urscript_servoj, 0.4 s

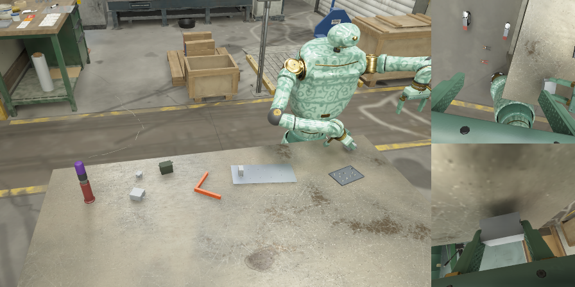R joints 70 35 -77 105 -105 65 116, 434 2 40, -17 68 -71, -97 -24 0, 53. L joints 122 44 -90 99 150 -126 101, 512 216 279, 0 0 -100, 0 -100 0, 110. Torso joints 228. Base. Camera 1681 -1000 1090, -79 17 -59, 20 98 1
servoj([1.2199, 0.6041, -1.3524, 1.8279, -1.8268, 1.1330, 2.0225]) # right
rq_move(131) # right
servoj([2.1238, 0.7605, -1.5645, 1.7219, 2.6179, -2.1970, 1.7643]) # left
rq_move(0) # left
set_torso([0.228])
set_base([0.000, 0.000, 0.0000])

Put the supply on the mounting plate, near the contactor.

servoj([1.3485, 0.7409, -1.3431, 1.9996, -1.9308, 1.2550, 2.2495]) # right
rq_move(164) # right
